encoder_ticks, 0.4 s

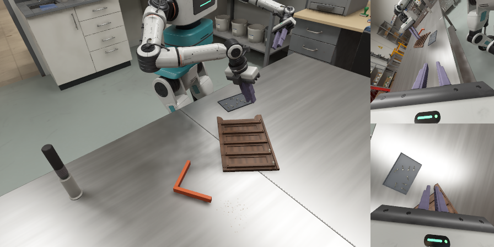R joints 65 59 -72 106 -102 68 -36, 499 -230 92, 24 27 -93, 96 -19 20, 14. L joints 31 70 -46 81 -36 73 -141, 439 282 124, 10 -91 -41, -77 19 -61, 27. Torso joints 345. Base. Camera 798 -1084 703, -48 61 -64, 82 56 -8
2785,2720,1225,3256,884,2824,1641,14,2399,2842,1527,2972,1633,2874,439,27,345,0,0,2048

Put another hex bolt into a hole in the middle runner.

2671,2793,1248,3379,895,2636,1775,14,2399,2842,1527,2973,1632,2873,440,27,345,0,0,2048
